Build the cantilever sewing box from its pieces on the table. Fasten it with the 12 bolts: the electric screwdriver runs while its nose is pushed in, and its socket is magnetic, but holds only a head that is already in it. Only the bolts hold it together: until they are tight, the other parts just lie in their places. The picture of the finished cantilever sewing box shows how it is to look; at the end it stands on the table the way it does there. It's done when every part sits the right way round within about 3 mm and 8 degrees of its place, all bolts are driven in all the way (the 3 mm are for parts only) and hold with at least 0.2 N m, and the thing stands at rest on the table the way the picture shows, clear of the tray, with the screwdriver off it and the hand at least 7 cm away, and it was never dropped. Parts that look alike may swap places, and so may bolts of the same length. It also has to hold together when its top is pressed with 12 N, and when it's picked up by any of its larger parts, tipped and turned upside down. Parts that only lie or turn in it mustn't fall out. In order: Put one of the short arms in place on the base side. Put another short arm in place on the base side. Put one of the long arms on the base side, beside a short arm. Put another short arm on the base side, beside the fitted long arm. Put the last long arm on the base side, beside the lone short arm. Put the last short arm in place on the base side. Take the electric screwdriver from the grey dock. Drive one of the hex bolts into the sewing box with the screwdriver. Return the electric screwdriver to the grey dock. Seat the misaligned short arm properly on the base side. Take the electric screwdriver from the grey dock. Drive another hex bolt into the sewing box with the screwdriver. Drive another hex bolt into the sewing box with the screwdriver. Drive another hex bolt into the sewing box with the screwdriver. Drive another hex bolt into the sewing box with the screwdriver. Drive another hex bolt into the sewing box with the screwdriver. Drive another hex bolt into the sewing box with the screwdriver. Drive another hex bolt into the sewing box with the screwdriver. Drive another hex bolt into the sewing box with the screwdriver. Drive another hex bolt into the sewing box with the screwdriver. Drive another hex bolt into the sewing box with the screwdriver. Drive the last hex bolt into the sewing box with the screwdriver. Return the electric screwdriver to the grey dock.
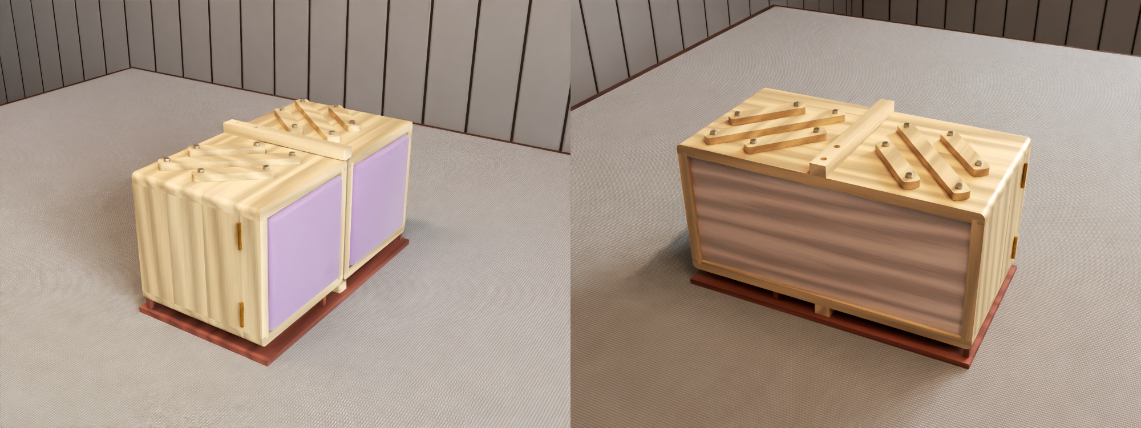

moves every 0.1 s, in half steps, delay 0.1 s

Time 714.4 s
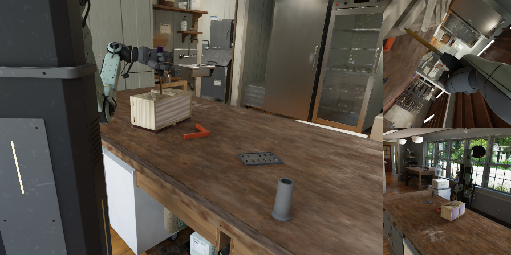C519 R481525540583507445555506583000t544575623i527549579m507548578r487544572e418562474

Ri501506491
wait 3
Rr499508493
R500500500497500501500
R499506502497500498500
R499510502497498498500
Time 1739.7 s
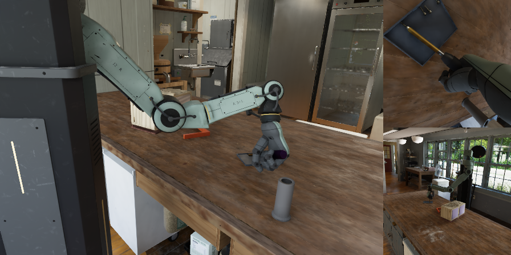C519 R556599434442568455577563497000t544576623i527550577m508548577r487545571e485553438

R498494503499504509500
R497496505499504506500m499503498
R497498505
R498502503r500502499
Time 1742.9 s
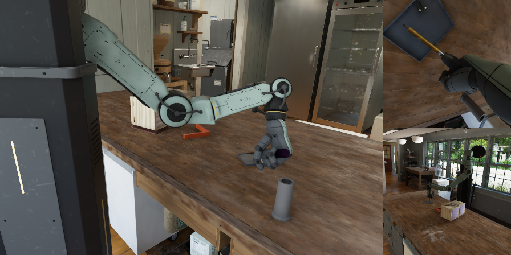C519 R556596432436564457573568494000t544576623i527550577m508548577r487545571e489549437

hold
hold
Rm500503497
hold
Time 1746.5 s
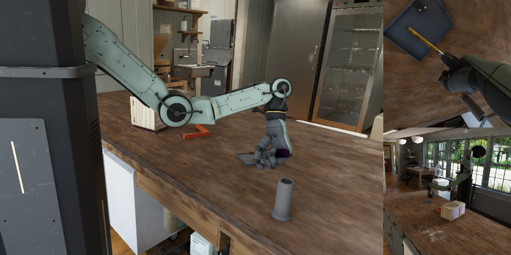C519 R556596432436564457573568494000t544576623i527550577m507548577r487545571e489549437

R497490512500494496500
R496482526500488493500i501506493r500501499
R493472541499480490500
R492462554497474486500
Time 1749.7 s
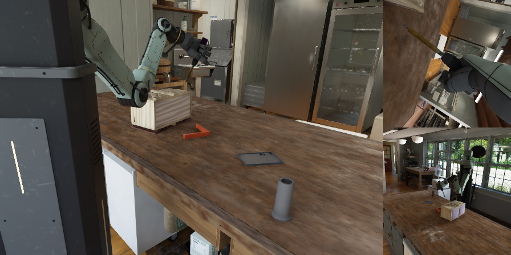C519 R524519556586539467530514594000t544576623i527550577m507548577r487545571e446549489

R443476573502476482500i501507494
R440480573502476482500r501501498
R438488572503476480500
R437492571503476480500m500503498
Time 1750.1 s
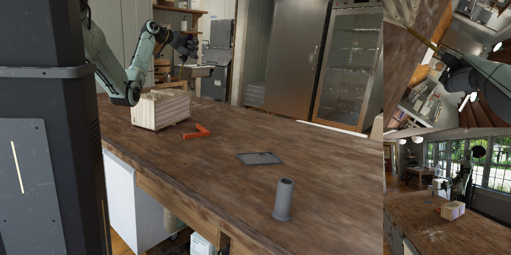C519 R511514573595526483514510598000t544576623i527550577m507548577r487545571e438549492

R435498570503476480500
R436502569504476482500
R435512566504476482500r499501499
R442520556504478482500
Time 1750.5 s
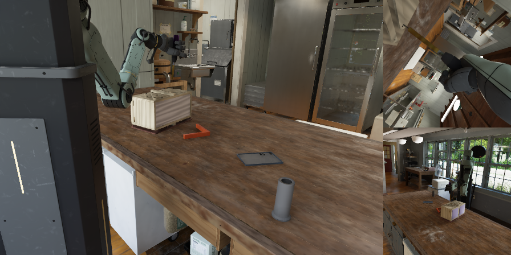C519 R497513590599511501498507600000t544576623i527550577m507548577r487545570e431551492

R457530542504484486500
R475532525503490492500
R492528509501494498500
R500520500
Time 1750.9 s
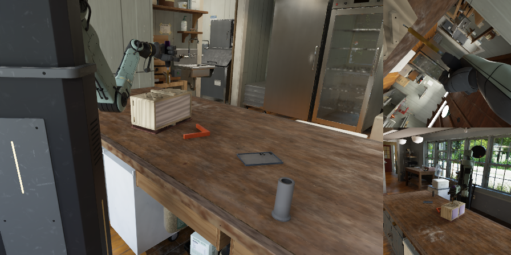C519 R488519599599502511489506599000t544576623i527550577m507548577r487545571e426555489

hold
hold
R501498498
hold
R501498498500500504500
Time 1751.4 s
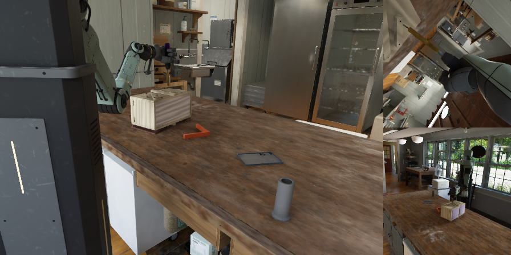C519 R488521598599502512488506599000t544576623i527550577m507548577r487545571e426556487

hold
hold
hold
hold
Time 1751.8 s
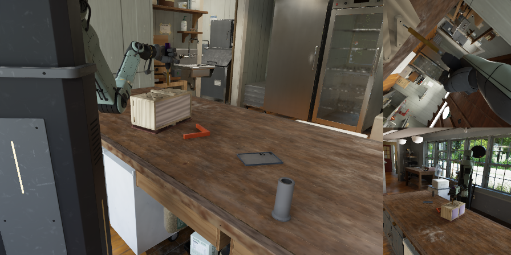C519 R488521598599503512488506599000t544576623i527550577m507548577r487545571e426556488

hold
Ri500507494
hold
hold
hold
Rr500500499
hold
Ri501507494
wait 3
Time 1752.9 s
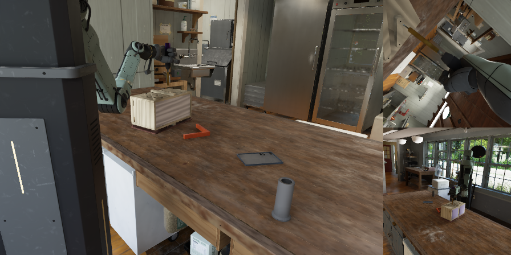C519 R488521598599503512488506599000t544576623i527550577m507548577r487545571e426556488

R498500499r500501498
R498504499
R498504499
R498502499
hold
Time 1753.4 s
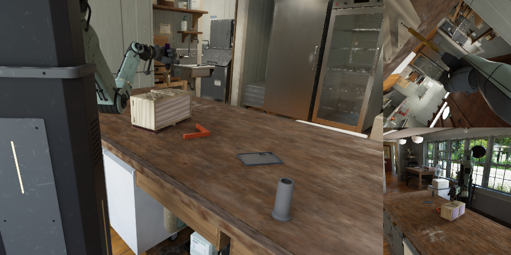C519 R488522598599503512488506599000t544576623i527550577m507548577r487545571e426556487

hold
hold
hold
hold
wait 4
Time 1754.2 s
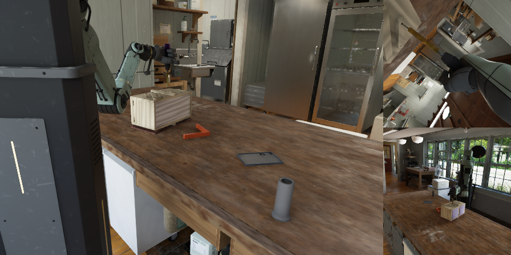C519 R488522598599503512488506599000t544576623i527550577m507548577r487545571e426556487

R500500500i501507494
R500504500
R501508498
R501506498
hold
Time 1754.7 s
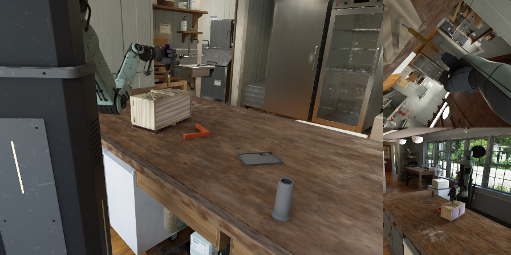C519 R488523598599503512488505599000t544576623i527550577m507548577r487545571e426556487

hold
hold
hold
Rr500501499
R497504501
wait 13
Rr500502499
R500502500
R500496500
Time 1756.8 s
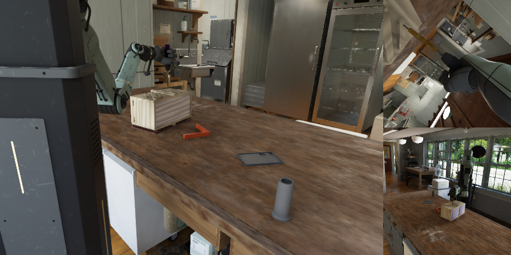C519 R488523598599504512488505599000t544576623i527550577m507548577r487545571e426556487

R500488500r500501499e499486497
R497482501
hold
hold
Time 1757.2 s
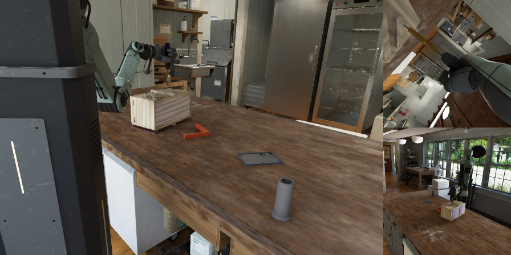C519 R488521598599503512488506599000t544576623i527550577m507548577r487546571e426554487

hold
hold
R501498498
Rr500501498
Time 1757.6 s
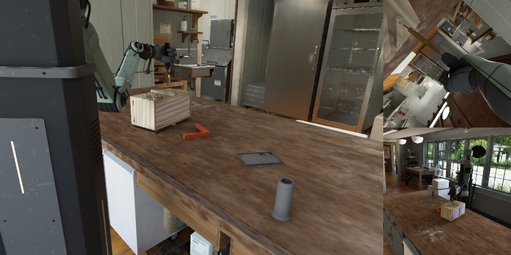C519 R488521598599503512488506599000t544576623i527550577m507548577r487545571e426554487

hold
hold
hold
hold
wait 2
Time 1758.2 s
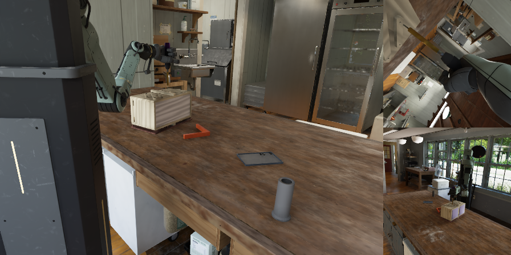C519 R488521598599503512488506599000t544576623i527550577m507548577r487545571e426554487

hold
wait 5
Rr499500498
hold
hold
